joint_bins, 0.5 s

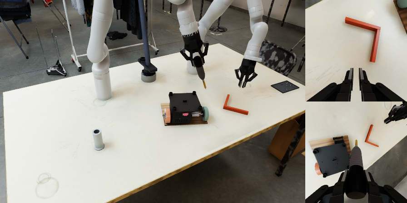R joints 50 15 8 92 -6 53 107, 422 39 307, 21 27 -94, 51 79 34, 33. L joints -40 31 -17 123 -31 28 93, 433 391 89, 21 -32 -92, -64 -76 12, 12. Camera 1190 -627 787, -71 39 -59, 48 88 1

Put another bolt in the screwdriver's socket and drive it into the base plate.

144 134 141 92 155 176 117 71 186 122 199 120 120 112 42 36
